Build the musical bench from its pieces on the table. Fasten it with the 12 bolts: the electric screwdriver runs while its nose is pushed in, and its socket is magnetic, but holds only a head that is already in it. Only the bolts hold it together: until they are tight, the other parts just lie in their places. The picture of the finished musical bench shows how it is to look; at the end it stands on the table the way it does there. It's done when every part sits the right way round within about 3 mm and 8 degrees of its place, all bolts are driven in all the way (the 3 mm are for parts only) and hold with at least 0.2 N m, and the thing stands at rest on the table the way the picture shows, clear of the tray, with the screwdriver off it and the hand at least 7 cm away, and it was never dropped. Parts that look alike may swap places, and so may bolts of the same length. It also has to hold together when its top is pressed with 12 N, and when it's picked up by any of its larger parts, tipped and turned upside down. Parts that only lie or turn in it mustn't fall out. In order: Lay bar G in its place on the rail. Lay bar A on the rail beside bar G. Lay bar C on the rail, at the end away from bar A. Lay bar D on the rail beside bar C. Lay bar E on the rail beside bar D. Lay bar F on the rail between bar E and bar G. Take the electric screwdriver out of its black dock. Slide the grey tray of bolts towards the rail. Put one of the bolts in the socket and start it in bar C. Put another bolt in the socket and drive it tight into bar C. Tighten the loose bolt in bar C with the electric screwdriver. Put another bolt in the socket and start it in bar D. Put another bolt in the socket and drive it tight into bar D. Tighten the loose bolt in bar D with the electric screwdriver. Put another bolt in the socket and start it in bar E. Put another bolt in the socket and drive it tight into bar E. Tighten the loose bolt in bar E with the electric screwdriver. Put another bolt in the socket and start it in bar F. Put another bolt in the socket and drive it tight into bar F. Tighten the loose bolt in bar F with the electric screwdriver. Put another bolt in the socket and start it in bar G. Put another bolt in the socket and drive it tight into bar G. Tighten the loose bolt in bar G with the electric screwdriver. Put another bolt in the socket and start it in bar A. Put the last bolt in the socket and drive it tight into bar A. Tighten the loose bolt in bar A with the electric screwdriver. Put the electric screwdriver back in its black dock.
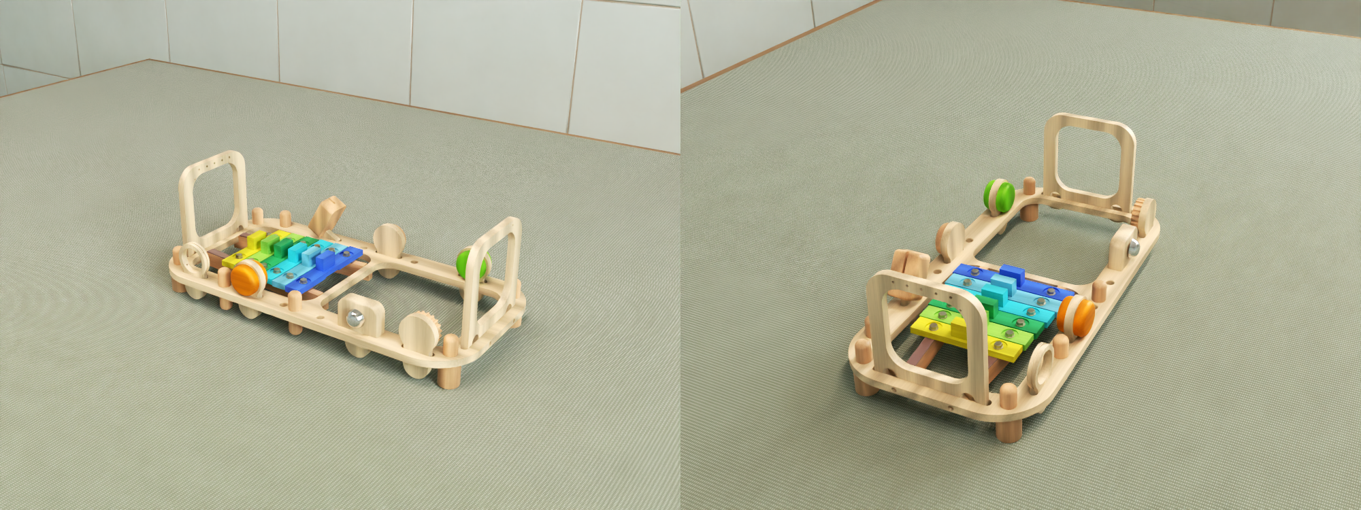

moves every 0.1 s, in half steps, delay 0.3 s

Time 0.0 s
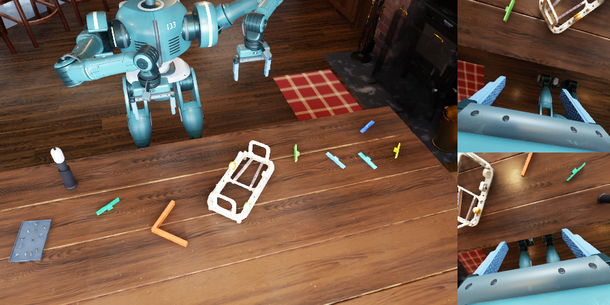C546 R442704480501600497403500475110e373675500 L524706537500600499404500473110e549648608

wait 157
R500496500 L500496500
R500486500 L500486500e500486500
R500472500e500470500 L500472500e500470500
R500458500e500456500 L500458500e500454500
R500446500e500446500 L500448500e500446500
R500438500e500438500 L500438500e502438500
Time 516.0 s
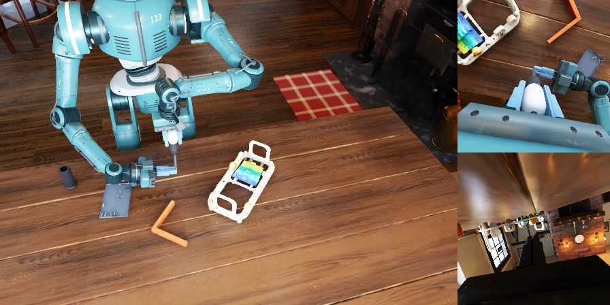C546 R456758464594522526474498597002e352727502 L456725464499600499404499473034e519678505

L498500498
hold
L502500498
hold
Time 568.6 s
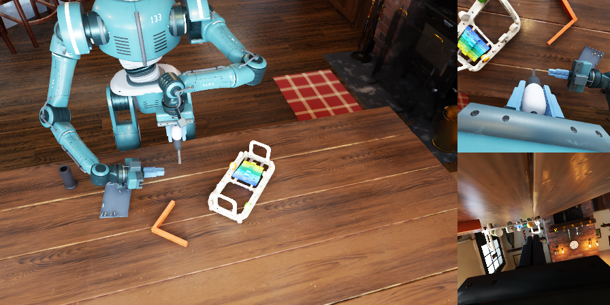C546 R446757462591528530470498595002e345725499 L459718463500600499402500480034e521674505

R522502506
hold
R502500502
hold
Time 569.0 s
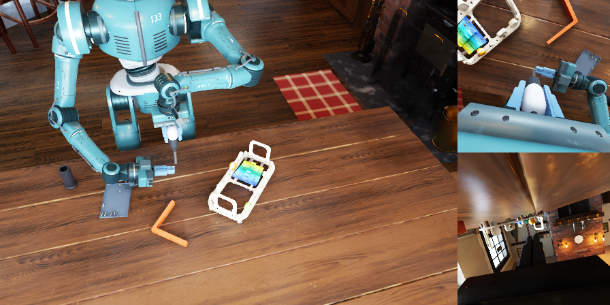C546 R455757464594523526474499596002e351727502 L457719463500600499404500474034e519674504

hold
hold
hold
hold
hold
hold
hold
hold
hold
L500498500
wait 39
L500504500
L498514502
L496520503
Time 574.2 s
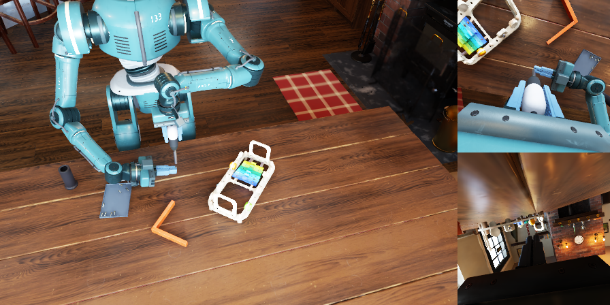C546 R456757464594523526474499596002e351727502 L457719463500600499404500474034e519674504

L494520503
L494514503
L496508501
hold
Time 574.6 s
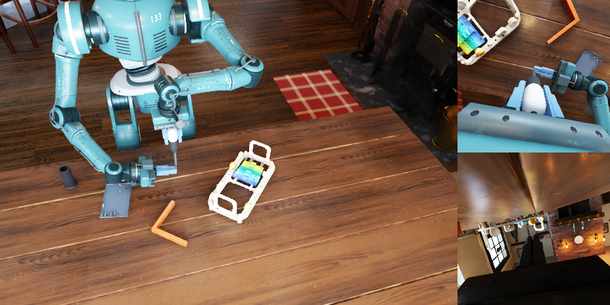C546 R456757464594523526474499596002e351727502 L456722464500600499404500474034e519675504

L500500500
hold
hold
hold
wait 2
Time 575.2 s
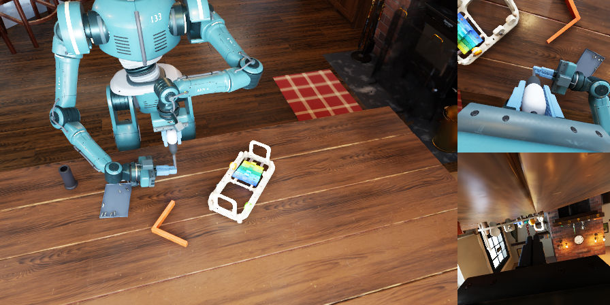C546 R456757464594523526474499596002e351727502 L456724464500600499404500474034e519677504

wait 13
L500500502
hold
L500502500
L500502500
L500502500
L500498500
hold
hold
